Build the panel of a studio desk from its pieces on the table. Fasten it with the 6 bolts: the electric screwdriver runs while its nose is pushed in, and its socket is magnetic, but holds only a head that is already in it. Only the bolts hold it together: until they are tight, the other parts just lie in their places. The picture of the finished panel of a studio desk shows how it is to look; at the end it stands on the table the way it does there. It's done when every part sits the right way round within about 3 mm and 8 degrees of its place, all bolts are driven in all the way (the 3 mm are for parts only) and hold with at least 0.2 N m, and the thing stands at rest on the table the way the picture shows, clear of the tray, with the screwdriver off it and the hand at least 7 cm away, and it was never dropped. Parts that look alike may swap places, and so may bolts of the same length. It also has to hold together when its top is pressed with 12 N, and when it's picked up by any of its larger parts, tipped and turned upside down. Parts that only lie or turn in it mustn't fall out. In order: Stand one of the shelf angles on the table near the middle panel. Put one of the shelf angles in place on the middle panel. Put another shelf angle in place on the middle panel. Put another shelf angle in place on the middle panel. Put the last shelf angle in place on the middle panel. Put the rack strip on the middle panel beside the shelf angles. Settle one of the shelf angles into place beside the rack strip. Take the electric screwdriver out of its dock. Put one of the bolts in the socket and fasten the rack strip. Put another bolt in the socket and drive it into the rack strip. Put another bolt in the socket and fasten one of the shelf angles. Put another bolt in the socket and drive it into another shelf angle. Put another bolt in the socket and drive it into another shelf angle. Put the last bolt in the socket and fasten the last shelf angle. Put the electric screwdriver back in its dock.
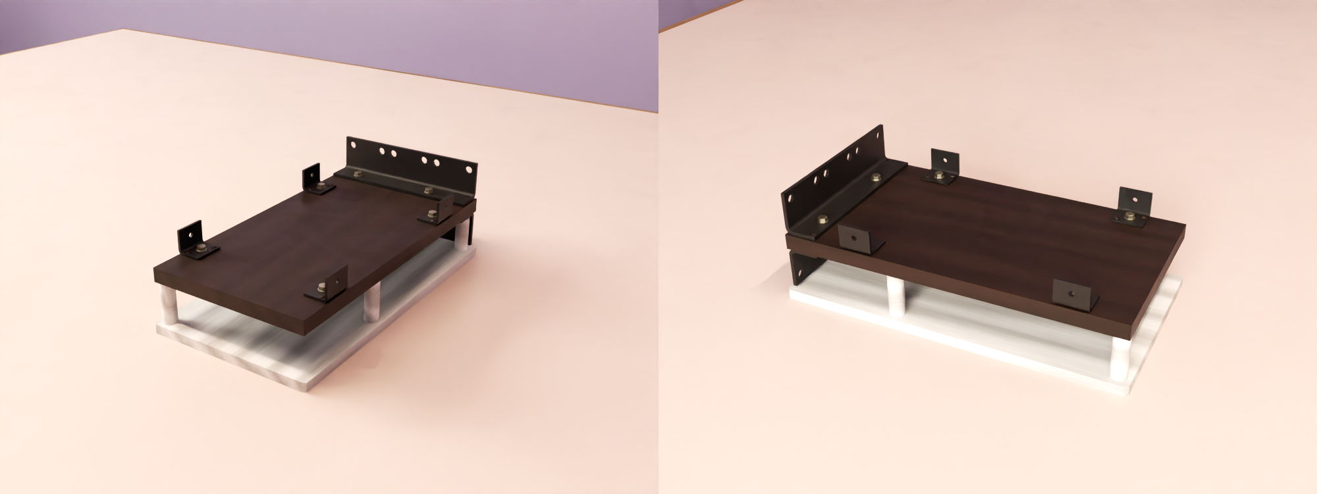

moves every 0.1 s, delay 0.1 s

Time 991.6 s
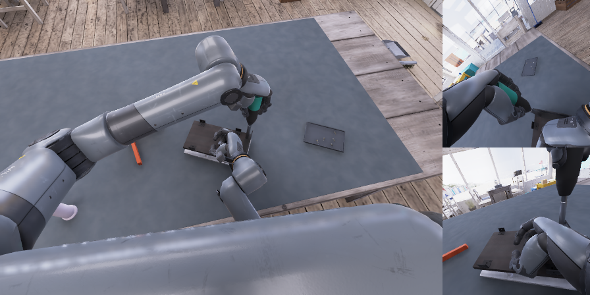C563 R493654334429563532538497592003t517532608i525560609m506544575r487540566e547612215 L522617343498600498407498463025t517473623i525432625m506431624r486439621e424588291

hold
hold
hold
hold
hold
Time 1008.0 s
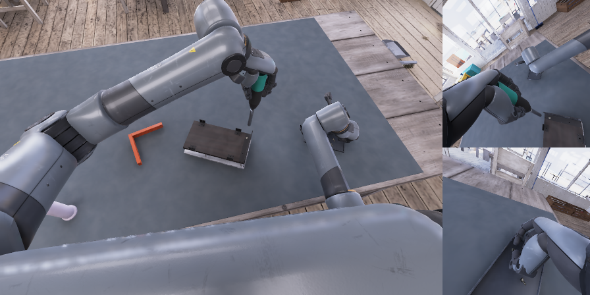C563 R611668352503597526600499491003t517532608i525560609m506544575r487541567e574616253 L522603347498600498407498463025t517474623i525432625m506432624r486439621e426581296

hold
R500502499
hold
R499502500
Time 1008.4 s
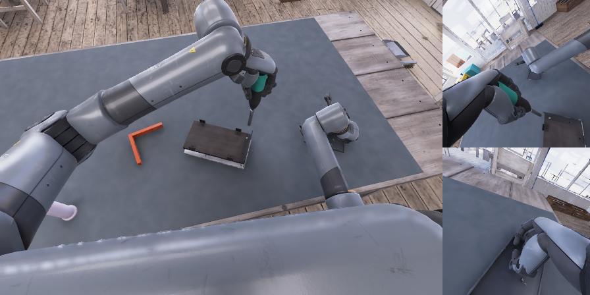C563 R611668352503597526600499491003t517532608i525560609m506544575r487541567e574616253 L522603347498600498407498463025t517474623i525432625m506432624r486439621e426581296

hold
R500501500
R500502500
R500503499
R500500500
hold
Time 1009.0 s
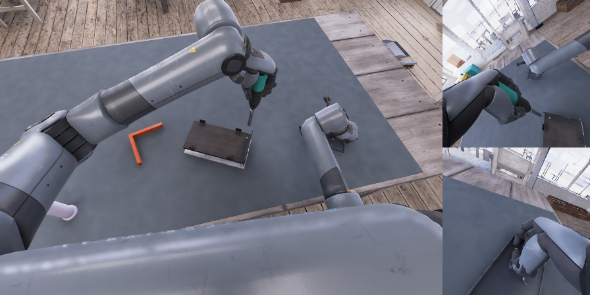C563 R611669352503597526600499491003t518533607i525560609m506544575r487541567e574616254 L522603347498600498407498463025t517474623i525432625m506432624r486439621e426581296

Rt499499501
hold
R500500499 Lt505461483
hold
Rt500502501i500497500
Rt500504501i500495500
